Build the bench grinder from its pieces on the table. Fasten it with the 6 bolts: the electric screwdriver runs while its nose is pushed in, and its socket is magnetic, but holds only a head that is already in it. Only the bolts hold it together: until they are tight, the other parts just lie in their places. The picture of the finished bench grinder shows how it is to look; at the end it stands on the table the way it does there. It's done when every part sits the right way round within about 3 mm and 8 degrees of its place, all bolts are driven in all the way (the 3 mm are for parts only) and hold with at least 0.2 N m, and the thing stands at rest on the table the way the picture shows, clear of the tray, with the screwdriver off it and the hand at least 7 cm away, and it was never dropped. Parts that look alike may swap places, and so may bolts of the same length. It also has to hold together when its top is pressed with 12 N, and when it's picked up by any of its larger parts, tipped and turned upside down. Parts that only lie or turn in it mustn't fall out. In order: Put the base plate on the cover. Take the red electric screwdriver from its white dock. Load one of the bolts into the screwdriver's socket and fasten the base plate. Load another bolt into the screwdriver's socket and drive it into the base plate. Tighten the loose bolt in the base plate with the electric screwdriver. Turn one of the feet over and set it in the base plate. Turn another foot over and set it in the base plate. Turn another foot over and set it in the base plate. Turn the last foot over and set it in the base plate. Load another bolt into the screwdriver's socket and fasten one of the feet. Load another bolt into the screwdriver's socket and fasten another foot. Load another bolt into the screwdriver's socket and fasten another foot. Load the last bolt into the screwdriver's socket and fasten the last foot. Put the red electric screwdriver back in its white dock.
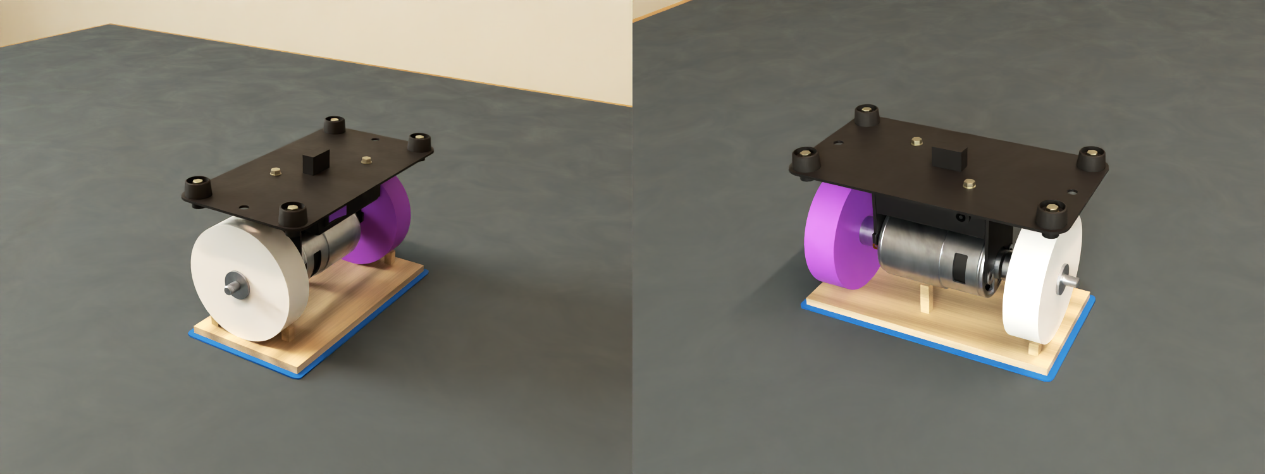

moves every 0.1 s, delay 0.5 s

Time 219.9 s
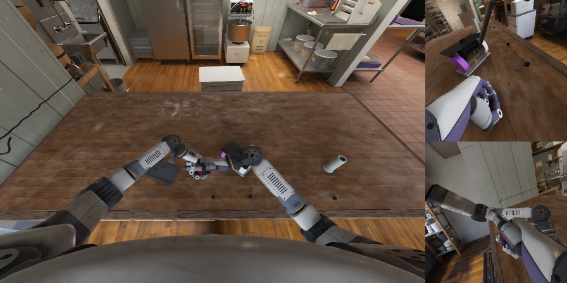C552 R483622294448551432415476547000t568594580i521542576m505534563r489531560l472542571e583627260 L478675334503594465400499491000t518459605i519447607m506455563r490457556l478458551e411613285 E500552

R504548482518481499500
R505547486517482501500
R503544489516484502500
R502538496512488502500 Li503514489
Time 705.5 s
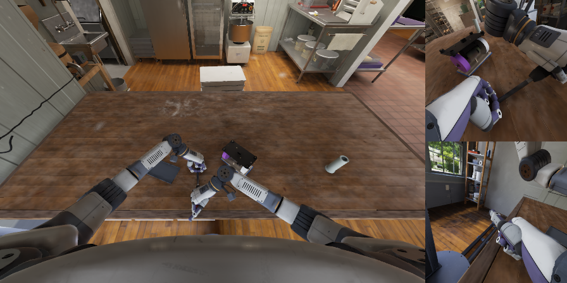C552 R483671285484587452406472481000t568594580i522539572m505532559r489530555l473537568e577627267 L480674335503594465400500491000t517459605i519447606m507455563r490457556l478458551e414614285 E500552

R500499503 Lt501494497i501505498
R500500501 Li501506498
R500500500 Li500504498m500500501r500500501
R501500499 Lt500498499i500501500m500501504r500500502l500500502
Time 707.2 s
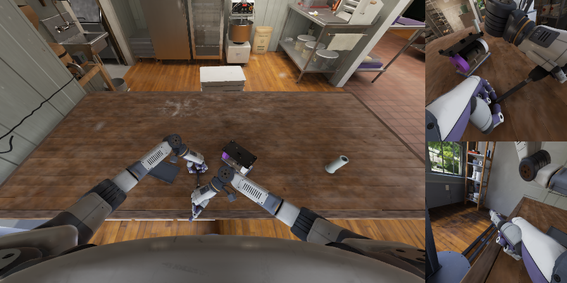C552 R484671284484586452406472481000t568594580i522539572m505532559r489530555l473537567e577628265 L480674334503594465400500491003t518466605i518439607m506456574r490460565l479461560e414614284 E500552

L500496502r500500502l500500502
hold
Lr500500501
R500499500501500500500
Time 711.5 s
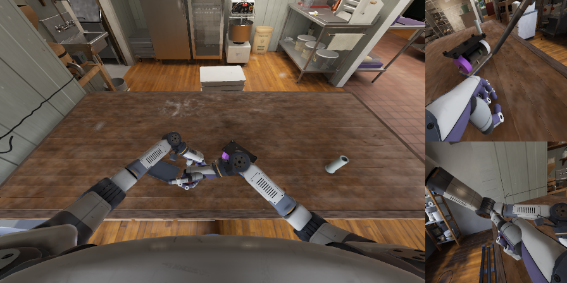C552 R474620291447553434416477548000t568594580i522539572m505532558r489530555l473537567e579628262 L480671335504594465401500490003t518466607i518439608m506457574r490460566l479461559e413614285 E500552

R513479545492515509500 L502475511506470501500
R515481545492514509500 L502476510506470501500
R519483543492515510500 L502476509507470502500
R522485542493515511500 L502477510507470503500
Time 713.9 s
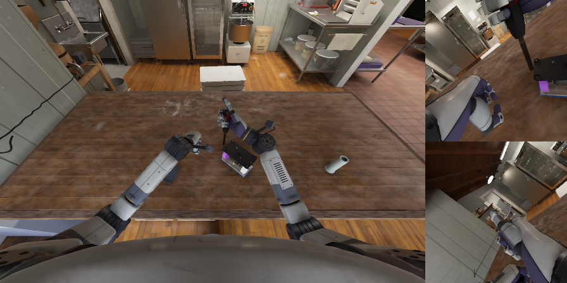C552 R500592354402482490493484599000t568594580i522539572m505532558r489530555l473537567e573630260 L483640352510599513488515402003t518466607i518440608m506457574r490460566l479461559e418625267 E500552

hold
hold
hold
hold
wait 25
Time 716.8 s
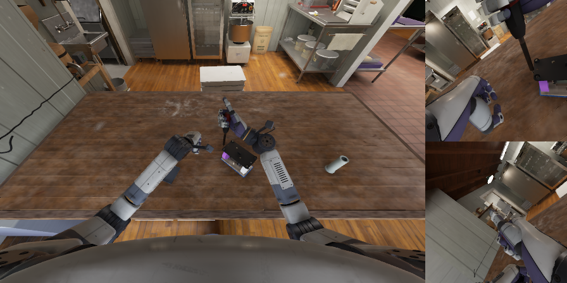C552 R500592354402482490493484599000t568594580i522539572m505532558r489530555l473537567e573630260 L483640352510599513488515402003t518466607i518440608m506457574r490460566l479461559e418625267 E500552

L501500503500503500500
R501501499 L503500507500506500500
R502503498 L505500514500513500500
R503505497500499499500 L508500521499520500500
R503505497 L510499527500527500500
R503504498 L511499531500530500500
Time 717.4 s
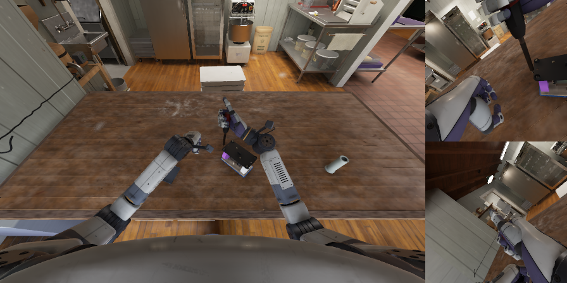C552 R500592354402482490493484599000t568594580i522539572m505532558r489530555l473537567e573630260 L483640352510599513487515402003t518466607i518440608m506457574r490460566l479461559e418625268 E500552

R502503498 L511499532500531499500
L511499534500531499500
L511499532500530499500
L511499531500528499500
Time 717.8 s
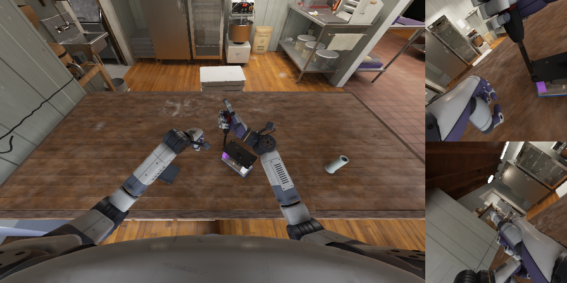C552 R500594353402483490492484598000t568594580i522539572m505532558r489530555l473537567e573630259 L486640359512599510464513408003t518466607i518440608m506457574r490460566l479461559e415620276 E500552

L510499524501523499500
L507499517501517500500
L504499509501510500500
hold
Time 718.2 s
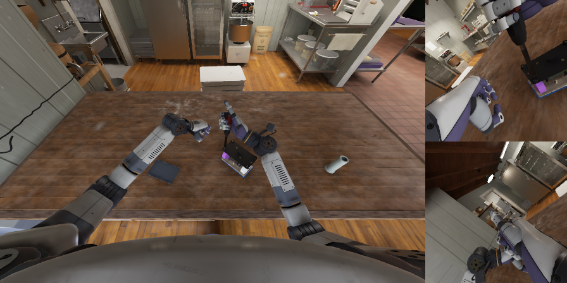C552 R501595352402483490492484598000t568594580i522539572m505532558r489530555l473537567e573631258 L489641370514599504434513426003t518466607i518440608m506457574r490460566l479461559e414613286 E500552

hold
hold
hold
hold
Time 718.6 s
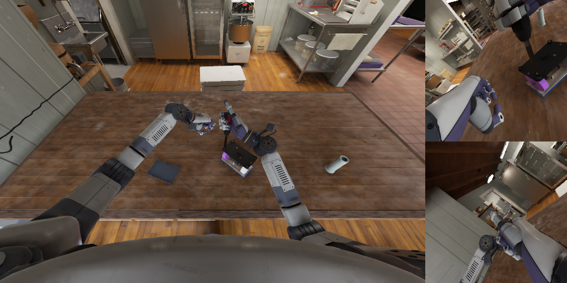C552 R501595352402483490492485598000t568594580i522539572m505532558r489530555l473537567e573631258 L492640378515599500416513448003t518466607i518440608m506457574r490460566l479461559e420605298 E500552

hold
hold
hold
hold
hold
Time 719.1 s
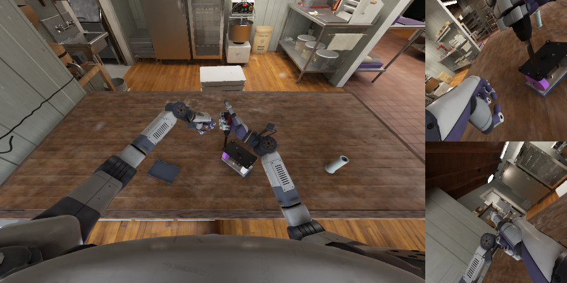C552 R501595352402483490492485598000t568594580i522539572m505532558r489530555l473537567e573631258 L493640379515599500415513449003t518466607i518440608m506457574r490460566l479461559e422604299 E500552

hold
hold
hold
hold
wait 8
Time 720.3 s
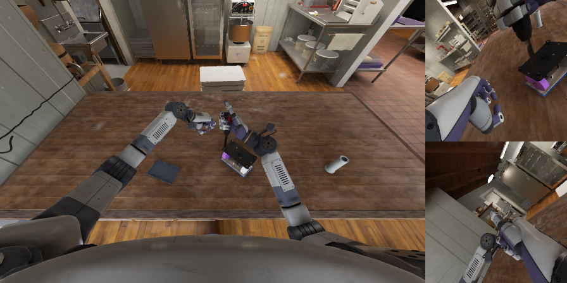C552 R501595352402483490492485598000t568594580i522539572m505532558r489530555l473537567e573631258 L493640379515599500415513449003t518466607i518440608m506457574r490460566l479461559e422604299 E500552

hold
hold
hold
hold
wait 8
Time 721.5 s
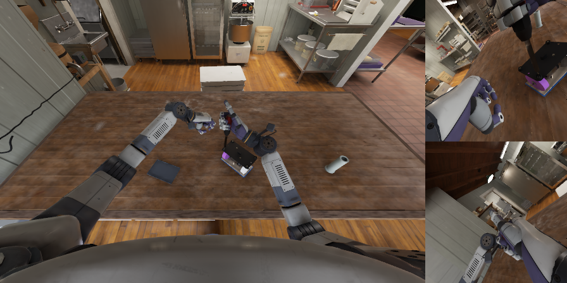C552 R501595352402483490492485598000t568594580i522539572m505532558r489530555l473537567e573631258 L493640379515599500415513449003t518466607i518440608m506457574r490460566l479461559e422604299 E500552

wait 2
R500501501
R499503502
R499505502
R499505502
R500504501
R500503500
R500503500e502500500
Re505499501
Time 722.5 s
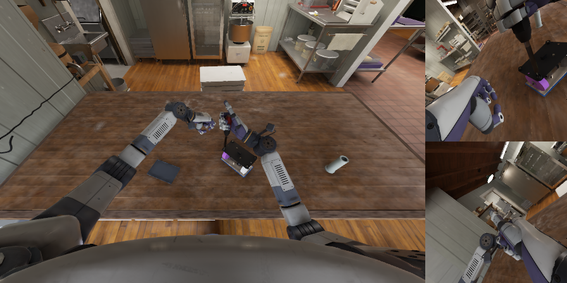C552 R501596353402483489492484598000t568594580i522539572m505532558r489530555l473537567e572631258 L493640379515599500415513449003t518466607i518440608m506457574r490460566l479461559e422604299 E500552

R500502501
R500502501
R500500500
hold
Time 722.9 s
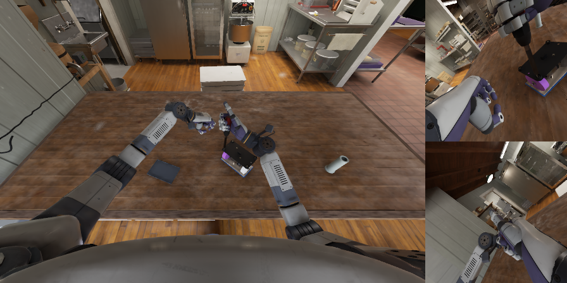C552 R501597353402483489492484598000t568594580i522539572m505532558r489530555l473537567e572631258 L493640379515599500415513449003t518466607i518440608m506457574r490460566l479461559e422604299 E500552

hold
hold
hold
hold
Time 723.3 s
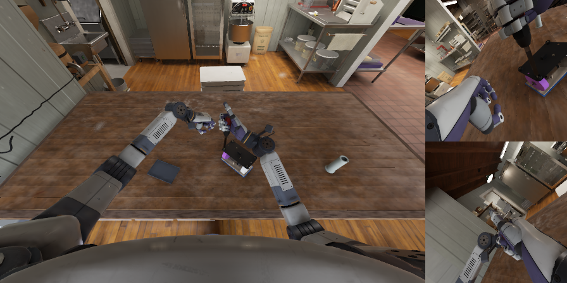C552 R501598353402483490492485598000t568594580i522539572m505532558r489530555l473537567e573631258 L493640379515599500415513449003t518466607i518440608m506457574r490460566l479461559e422604300 E500552

hold
hold
hold
hold
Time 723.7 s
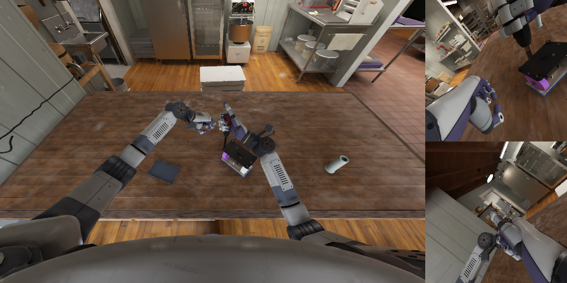C552 R501598353402483490492485598000t568594580i522539572m505532558r489530555l473537567e573631258 L493640379515599500415513449003t518466607i518440608m506457574r490460566l479461559e422604300 E500552

hold
hold
R499501500
R498501499
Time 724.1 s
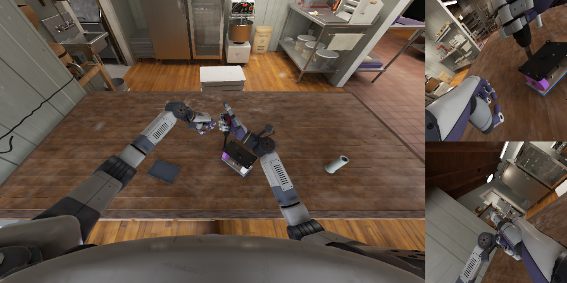C552 R501598353402483490492485598000t568594580i522539572m505532558r489530555l473537567e573631258 L493640379515599500415513449003t518466607i518440608m506457574r490460566l479461559e422604300 E500552

R497501499
R497501499
hold
hold
